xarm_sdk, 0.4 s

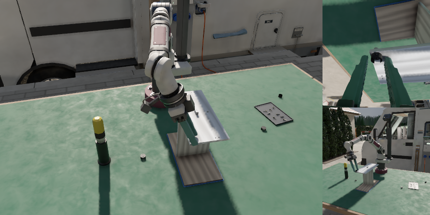R 523 -55 210, 13 39 -91, -94 34 1, 29. Camera 1079 -308 745, -78 22 -58, 27 96 0
arm.set_servo_cartesian([523.4, -54.6, 210.0, 179.2, 24.5, -110.0])
arm.set_gripper_position(308)

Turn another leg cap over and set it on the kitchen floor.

arm.set_servo_cartesian([521.5, -54.1, 226.1, 179.4, 23.0, -108.3])
